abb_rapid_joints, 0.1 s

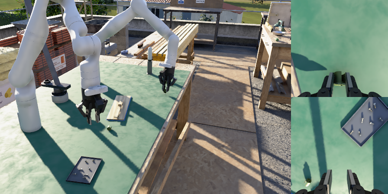R joints 26 28 48 109 -25 55 -5, 459 -390 163, 0 0 -100, -63 -77 0, 26. L joints -11 52 -10 79 -7 55 115, 605 309 47, -7 -25 -97, -96 28 -1, 20. Camera 958 -1223 702, -28 86 -42, 95 31 1
T_ROB_R: MoveAbsJ [25.5,28.0,48.4,108.6,-25.5,54.7,-4.7], vmax, fine, tool0;
T_ROB_R: g_MoveTo 26.1;
T_ROB_L: MoveAbsJ [-11.2,52.1,-10.2,78.6,-7.2,55.1,115.5], vmax, fine, tool0;
T_ROB_L: g_MoveTo 19.6;

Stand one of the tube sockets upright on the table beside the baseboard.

T_ROB_L: MoveAbsJ [-21.3,56.9,-16.1,75.5,-15.6,59.7,119.4], vmax, fine, tool0;
T_ROB_L: g_MoveTo 0.5;
